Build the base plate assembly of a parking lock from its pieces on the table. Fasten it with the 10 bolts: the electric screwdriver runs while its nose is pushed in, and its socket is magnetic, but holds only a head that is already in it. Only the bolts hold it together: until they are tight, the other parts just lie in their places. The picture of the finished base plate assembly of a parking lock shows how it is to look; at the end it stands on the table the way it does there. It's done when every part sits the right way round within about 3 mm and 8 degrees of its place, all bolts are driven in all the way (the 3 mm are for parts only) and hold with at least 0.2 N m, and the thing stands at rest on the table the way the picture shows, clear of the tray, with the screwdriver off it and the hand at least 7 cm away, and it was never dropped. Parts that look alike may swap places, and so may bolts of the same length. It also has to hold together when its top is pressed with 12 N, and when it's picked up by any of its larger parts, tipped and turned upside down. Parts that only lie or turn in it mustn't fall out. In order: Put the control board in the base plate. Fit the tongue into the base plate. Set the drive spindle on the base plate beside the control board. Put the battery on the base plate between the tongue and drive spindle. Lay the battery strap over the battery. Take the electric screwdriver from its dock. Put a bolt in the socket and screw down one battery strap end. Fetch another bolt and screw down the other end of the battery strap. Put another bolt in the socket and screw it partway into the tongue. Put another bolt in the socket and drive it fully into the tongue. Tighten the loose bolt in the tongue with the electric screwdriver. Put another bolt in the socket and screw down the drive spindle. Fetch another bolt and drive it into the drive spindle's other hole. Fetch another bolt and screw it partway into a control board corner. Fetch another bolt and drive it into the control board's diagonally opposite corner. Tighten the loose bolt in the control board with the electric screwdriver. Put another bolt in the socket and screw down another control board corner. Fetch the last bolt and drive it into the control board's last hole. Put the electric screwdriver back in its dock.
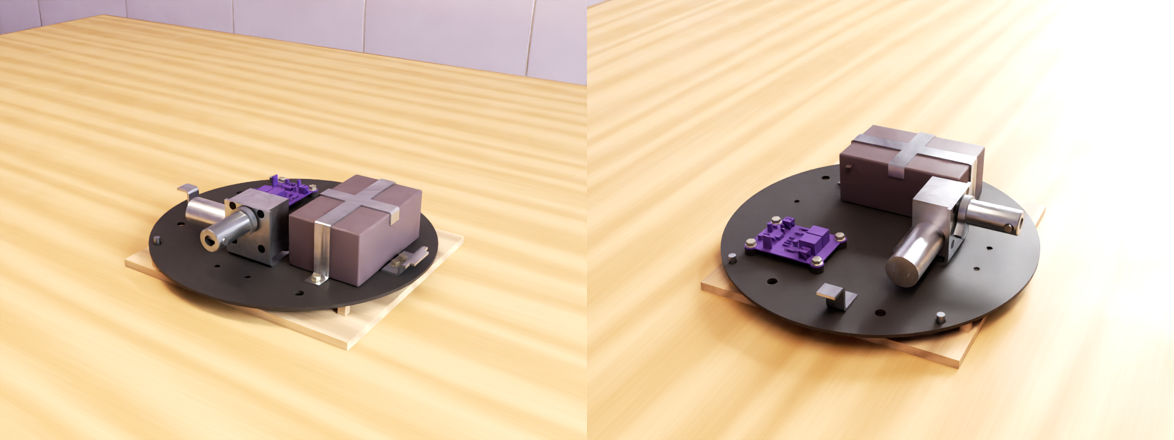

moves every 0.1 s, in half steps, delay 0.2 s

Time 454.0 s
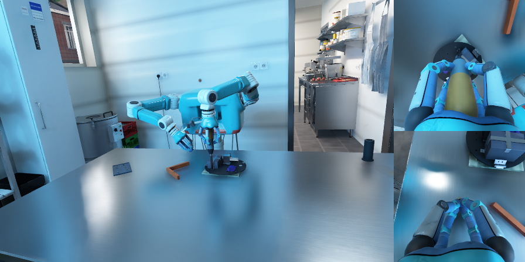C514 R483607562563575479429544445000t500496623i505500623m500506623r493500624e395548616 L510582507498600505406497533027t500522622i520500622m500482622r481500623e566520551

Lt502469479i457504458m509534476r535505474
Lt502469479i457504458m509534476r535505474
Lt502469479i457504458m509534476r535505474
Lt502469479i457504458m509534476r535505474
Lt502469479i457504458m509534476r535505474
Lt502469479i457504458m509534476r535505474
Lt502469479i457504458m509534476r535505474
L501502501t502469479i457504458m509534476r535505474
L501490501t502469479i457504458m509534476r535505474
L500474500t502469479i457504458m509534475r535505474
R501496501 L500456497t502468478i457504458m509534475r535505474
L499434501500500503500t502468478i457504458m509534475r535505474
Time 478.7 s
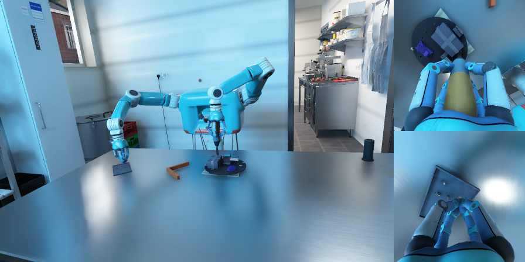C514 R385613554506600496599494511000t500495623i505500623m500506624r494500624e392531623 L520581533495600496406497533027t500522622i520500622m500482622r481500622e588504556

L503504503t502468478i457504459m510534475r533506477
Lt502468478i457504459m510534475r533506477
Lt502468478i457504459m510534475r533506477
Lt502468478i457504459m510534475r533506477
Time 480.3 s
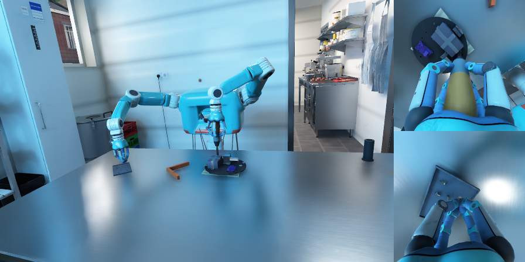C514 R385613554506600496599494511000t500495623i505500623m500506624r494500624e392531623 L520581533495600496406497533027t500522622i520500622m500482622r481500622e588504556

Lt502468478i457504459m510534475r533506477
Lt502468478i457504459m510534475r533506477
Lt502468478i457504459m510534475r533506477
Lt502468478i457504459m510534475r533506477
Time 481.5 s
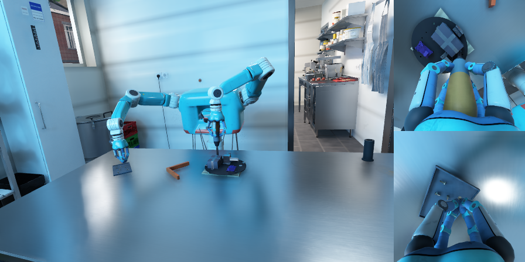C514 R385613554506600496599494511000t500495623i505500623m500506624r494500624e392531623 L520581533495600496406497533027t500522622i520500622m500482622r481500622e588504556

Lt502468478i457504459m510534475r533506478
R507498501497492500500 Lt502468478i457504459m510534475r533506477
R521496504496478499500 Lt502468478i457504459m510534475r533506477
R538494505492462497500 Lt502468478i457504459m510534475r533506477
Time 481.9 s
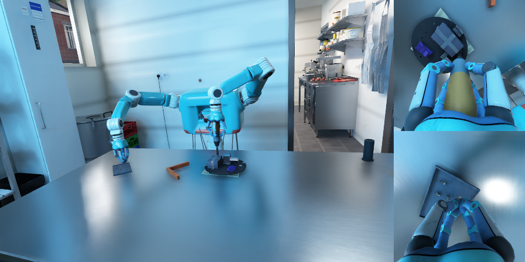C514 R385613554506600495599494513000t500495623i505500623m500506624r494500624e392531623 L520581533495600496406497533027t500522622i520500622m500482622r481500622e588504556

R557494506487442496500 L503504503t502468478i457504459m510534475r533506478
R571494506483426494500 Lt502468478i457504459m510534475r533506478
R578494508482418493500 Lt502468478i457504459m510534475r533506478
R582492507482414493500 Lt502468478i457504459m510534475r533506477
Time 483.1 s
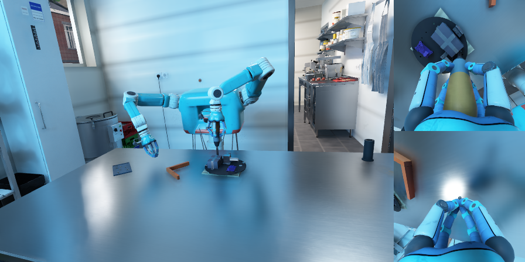C514 R435610557535592483472527592000t500495623i505500623m500506624r494500624e388534628 L520582533495600496406497533027t500522622i520500622m500482622r481500622e588504556

R585490507458420500500 Lt502468478i457504459m510534475r533506478
R585492504456422501500 L503504503t502468478i457504459m510534476r533506478
R585498507455424502500 Lt502468478i457504459m510534476r533506478
R583492505450424504500 Lt502468478i457504459m510534475r533506477
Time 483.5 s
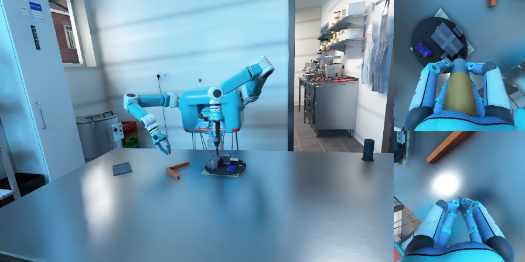C514 R455608559546586480428550548000t500495623i505500623m500506624r494500624e389539625 L520582533495600496406497533027t500522622i520500622m500482622r481500622e587503556

R583492505448426504500e514522475 Lt502468478i457504459m510534475r533506478
R581492505449430502500 Lt502468478i457504459m510534475r533506478
R573492506453434504500 Lt502468478i457504459m510534476r533506478
R561488505460446502500 Lt502468477i457504459m510534475r533506477
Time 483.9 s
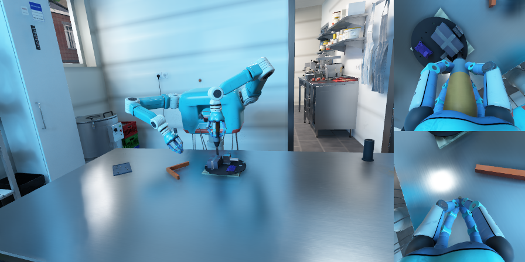C514 R473608560556579477417554482000t500495623i505500623m500506624r494500624e392544620 L521582533495600496405497532027t500522622i520500622m500482622r481500622e588505556

R545494506473462501500 L501504504t501468477i458504459m510534475r533506477
R528496503483476500500 Lt502468478i457504459m510534475r533506477
R513496502492490500500 Lt502468478i457504459m510534475r533506477
L501504504t501468478i458504459m510534475r533506477
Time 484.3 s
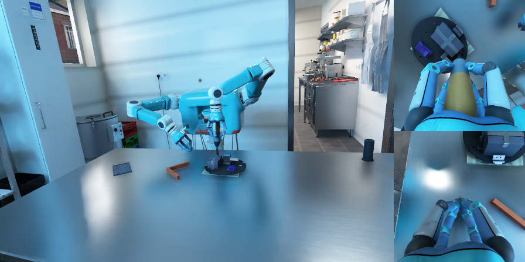C514 R483606561563575479428545446000t500495623i505500623m500506624r494500624e395548616 L520582533495600496405496532027t500522622i520500622m500482622r481500622e588504556

Lt502468478i458504459m510534475r534506477
Lt502468478i458504459m510534475r534506477
Lt502468478i458504459m510534475r534506477
Lt502468478i457504459m510534475r534506477
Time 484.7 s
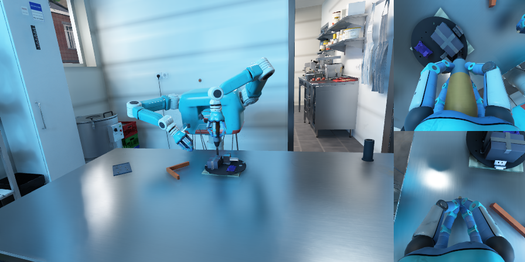C514 R484606562563575478429544445000t500495623i505500623m500506624r494500624e395548616 L520582533495600496405497532027t500522622i520500622m500482622r481500622e588504556

Lt502468478i457504459m510534475r534506477
Lt502468478i457504459m510534475r534506477
Lt502468478i458504459m510534475r534506477
Lt502468478i458504459m510534475r534506477
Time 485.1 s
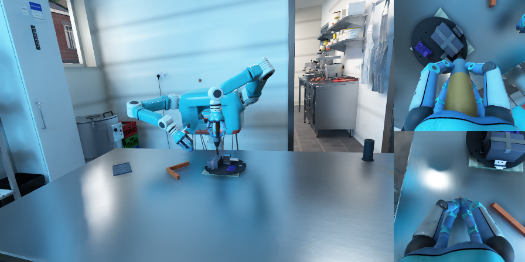C514 R484606562563575478429544445000t500495623i505500623m500506624r494500624e395548616 L520582533495600496406497533027t500522622i520500622m500482622r481500622e588504556

Lt502468478i458504459m510534475r534506477
Lt502468478i457504459m510534475r534506477
Lt502468478i457504459m510534475r534506477
Lt502468478i458504459m510534475r534506477
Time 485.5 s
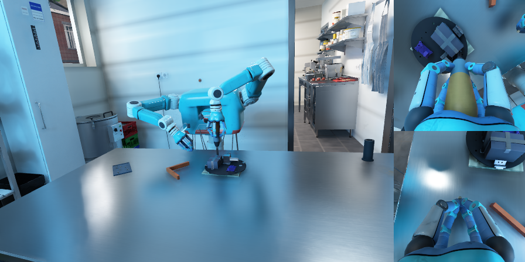C514 R484606562563575478429544445000t500495623i505500623m500506624r494500624e395548616 L520582533495600496406497533027t500522622i520500622m500482622r481500622e588504556

Lt502468478i458504459m510534475r534506477
Lt502468478i458504459m510534475r534506477
Lt502468478i458504459m510534475r534506477
Lt502468478i458504459m510534475r534506477
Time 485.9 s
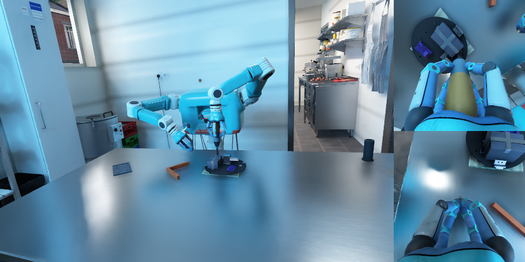C514 R484606562563575478429544445000t500495623i505500623m500506624r494500624e395548616 L520582533495600496406497533027t500522622i520500622m500482622r481500622e588504556

Lt502468478i458504459m510534475r534506477
Lt502468478i458504459m510534475r534506477
Lt502468478i458504459m510534475r534506477
Lt502468478i458504460m510534475r534506477
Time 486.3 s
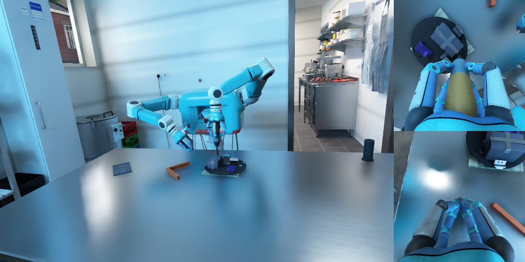C514 R484606562563575478429544445000t500495623i505500623m500506624r494500624e395548616 L520582533495600496406497533027t500522622i520500622m500482622r481500622e588504556

Lt502468478i458504460m510534475r534506477
Lt502468478i457504460m510534475r534506477
Lt502468478i457504460m510534475r534506477
Lt502468478i457504460m510534475r534506477
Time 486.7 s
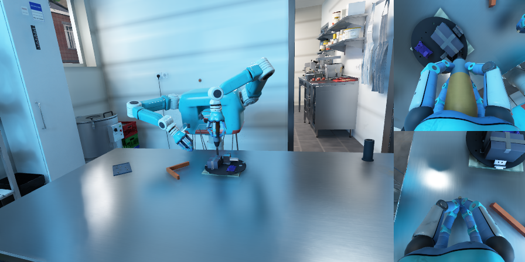C514 R484606562563575478429544445000t500495623i505500623m500506624r494500624e395548616 L520582533495600496406497533027t500522622i520500622m500482622r481500622e588504556

Lt502468478i458504460m510534475r534506477
Lt502468478i458504460m510534475r534506477
Lt502468478i457504460m510534475r534506477
Lt502468478i457504460m510534475r534506477
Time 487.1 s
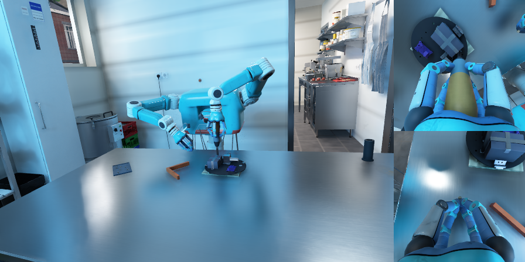C514 R484606562563575478429544445000t500495623i505500623m500506624r494500624e395548616 L520582533495600496406497533027t500522622i520500622m500482622r481500622e588504556

Lt502468478i457504460m510534475r534506477
Lt502468478i458504460m510534475r534506477
Lt502468478i458504460m510534475r534506477
Lt502468478i458504460m510534475r534506477
Lt502468478i457504460m510534475r534506477
Lt502468478i457504460m510534475r534506477
Lt502468478i458504460m510534475r534506477
Lt502468478i458504460m510534475r534506477
Lt502468478i458504460m510534475r534506477
Lt502468478i457504460m510534475r534506477
Lt502468478i457504460m510534475r534506477
Lt502468478i458504460m510534475r534506477
Lt502468478i458504460m510534475r534506477
Lt502468478i458504460m510534475r534506477
Lt502468478i458504460m510534475r534506477
Lt502468478i458504460m510534475r534506477
L503502503t502468478i458504460m510534475r534506477
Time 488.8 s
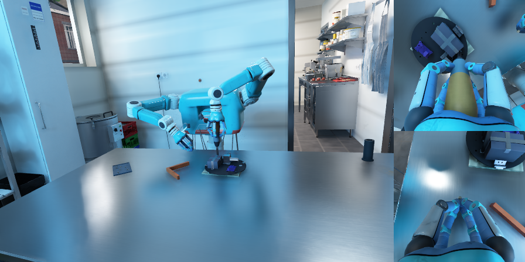C514 R484606562563575478429544445000t500495623i505500623m500506624r494500624e395548616 L520582533495600496406497533027t500522622i520500622m500482622r481500622e588504556

L503490503t502468478i458504460m510534475r534506477
L501476504t502468478i458504460m510534475r534506477
L503458506t502468478i458504459m509534474r534506476
L504440510500500503500t501468478i458504459m509534474r534506476
L503440517504500510500t501468478i458504459m509534474r534506476e522478514
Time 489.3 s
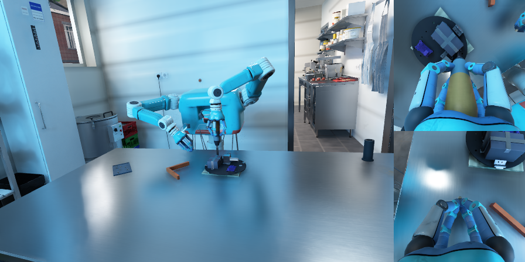C514 R484606561563575479429544445000t500495623i505500623m500506624r494500624e395548616 L521578534495600497406497533027t500522622i520500622m500482622r481500623e589503557

L498450524508500517500t501468478i458504459m509534474r534506476
L493472535514500531500t501468478i458504460m509534474r534506476
L490496544517502543500t501468478i458504460m509534474r534506476
L490506544519502548500t501468478i458504460m509534474r534506476
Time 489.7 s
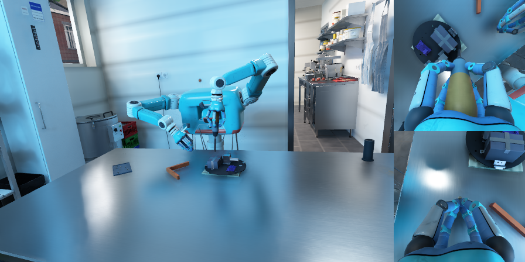C514 R484606562563575478429544445000t500495623i504500623m500506624r494500624e395548616 L519568539481598503407481532027t500522622i520500622m500482622r481500623e597501559

L485508545519500548500t501468478i458504460m509534474r534506476
L484510544518500544500t501468478i458504460m509535474r534506476
L484512541515500538500t501468478i458504460m509535474r534506476
L486514528510500524500t501468478i458504460m509535474r534506476
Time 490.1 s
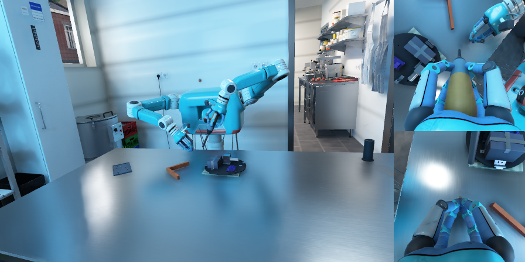C514 R484606561563575478429544445000t500495623i504500623m500506624r494500624e395548616 L515571549449585516420447528027t500522622i520500622m500482622r481500623e611510558

L487514515506500511500t501468478i458504460m509535474r534506476e500510494
L493506507501500504500t501468478i458504460m509535474r534506476
Lt501468478i458504460m509535474r534506476
Lt501468478i458504460m509535474r534506476
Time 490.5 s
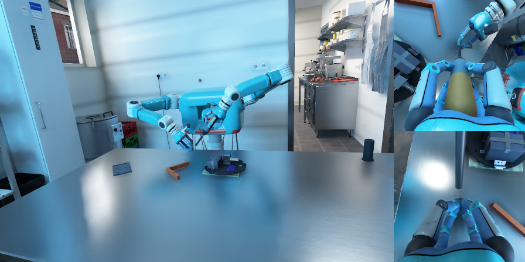C514 R484606561563575478429544445000t500495623i504500623m500506624r494500624e395548616 L512574553439577519427436525027t500522622i520500622m500482622r481500623e613513557

L500496503t501468478i458504460m509535474r534506476
Lt501468478i458504460m509535474r534506476
Lt501468478i458504460m509535474r534506476
Lt501468478i458504460m509535474r534506476
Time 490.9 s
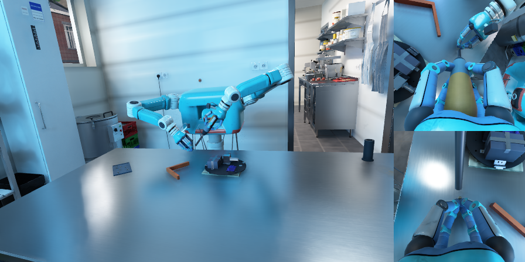C514 R484606561563575478429544445000t500495623i504500623m500506624r494500624e395548616 L512574553440577519427437525027t500522622i520500622m500482622r481500623e613513557

Lt501468478i458504460m509535474r534506476
Lt501468478i458504460m509535474r534506476
Lt501468478i458504460m509535474r534506476
Lt501468478i458504460m509535474r534506476
Lt501468478i458504460m509535474r534506476
Lt501468478i458504460m509535474r534506476
Lt501468478i458504460m509535474r534506476
Lt501468478i458504460m509535474r534506476
Lt501468478i458504460m509535474r534506476
Lt501468478i458504460m509535474r534506476
Lt501468478i458504460m509535474r534506476
Lt501468478i458504460m509535474r534506476
Lt501468478i458504460m509535474r534506476
Lt501468478i458504460m509535474r534506476
Lt501468478i458504460m509535474r534506475
Lt501468478i458504460m509535474r534506475
Lt501468478i458504460m509535474r534506475
Lt501468478i458504460m509535474r534506476
Lt501468478i458504460m509535474r534506476
Lt501468478i458504460m509535473r534506475
L497496500t501468478i458504460m509535473r534506475
L489500497501502499500t501468478i458504460m509535473r534506475
L486504497501502496500t501468478i458504460m509535473r534506475
L487506498t501468478i458504460m509535473r534506475
L490504501t501468478i458504460m509535473r534506475
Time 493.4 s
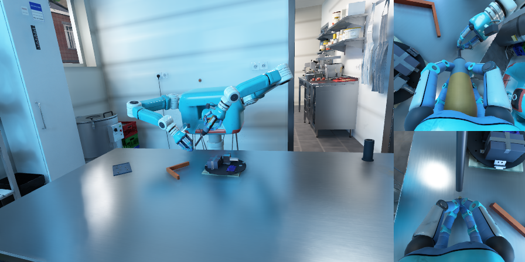C514 R484606561563575478429544445000t500495623i504500623m500506624r494500624e395548616 L510575552441578520426438525027t500522622i520500622m500482622r481500623e610514556

R500494503 L494504503t501468478i458504460m509535473r534506475
L497502503t501468478i458504460m509535473r534506475
L497500503t501468478i458504460m509535473r534506475
L499498504503498500500t501468478i458504460m509535473r534506475
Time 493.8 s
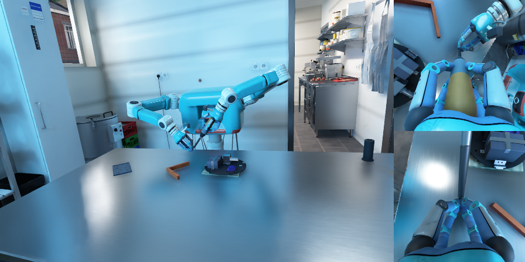C514 R483606562563575478429544445000t500495623i504500623m500506624r494500624e395548617 L509577552441578520426438525027t500522622i520500622m500482622r481500623e608514555

L499498504507492499500t501468478i458504460m509535473r534506475
L500498503514478494500t501468478i458504460m509535473r534505475
L499498504527462490500t501468478i458504460m509535473r534505475
L500496506534452489500t501468478i458504460m509535473r534505475
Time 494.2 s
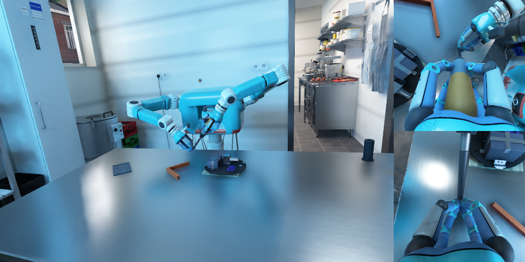C514 R483606562563575479429544445000t500495623i504500623m500506624r494500624e395548617 L508577552441578521424438519027t500522622i520500622m500482622r481500623e607513555

L500496503535450488500t501468478i458504460m509535473r534505475
L501496501535448488500t501468478i458504460m509535473r534505475
L500496503535448488500t501468478i458504460m509535473r534505475
R501498501 L500494503535450488500t501468478i458504460m509535473r534505475e486472511
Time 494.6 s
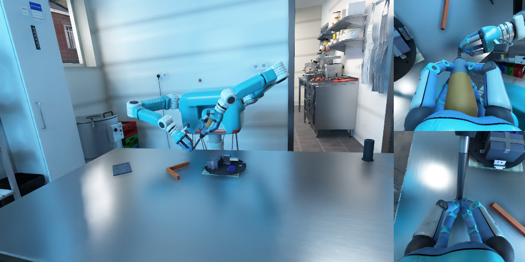C514 R483606562563575478429544445000t500495623i504500624m500506624r494500624e395548617 L508578553441578519420446475027t500522622i520500622m500482622r481500622e606509556

L500494503538448488500t501468478i458504460m509535474r534505476
L500494503538444488500t501468478i458504460m509535473r534505475
L500496503540442486500t501468478i457504460m509535473r534505475
L500496503523468492500t501468478i457504460m509535473r534505475
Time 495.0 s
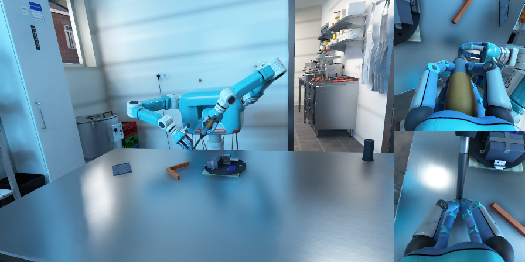C514 R484606561563575478429544445000t500495623i505500624m500506624r494500624e395548616 L508577553441579518438470428027t500522622i520500622m500482622r481500622e603504559

L501496501490514504500t501468478i457504460m509535473r534505475
L503496500467544512500t501468478i458504460m509535474r534505476
L503496500460554514500t501468478i458504460m509535473r534505475
L501494501460556514500t501468478i458504460m509535473r534505475
